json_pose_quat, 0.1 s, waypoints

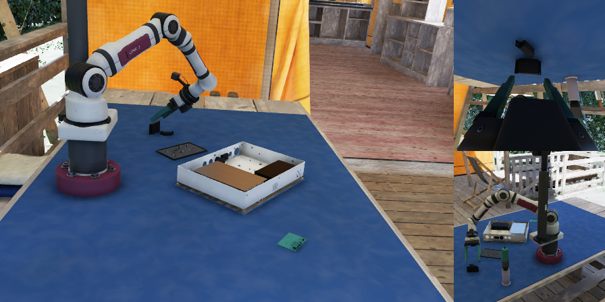R 152 450 67, -67 34 -66, -48 -88 4, 63. Camera 283 -1167 557, 7 93 -35, 100 -5 8
{"arm": {"position": [0.152, 0.450, 0.067], "rotation": [0.087, -0.880, 0.232, 0.405], "gripper": 0.063}}

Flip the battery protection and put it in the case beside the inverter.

{"arm": {"position": [0.155, 0.447, 0.060], "rotation": [0.107, -0.851, 0.224, 0.464]}}
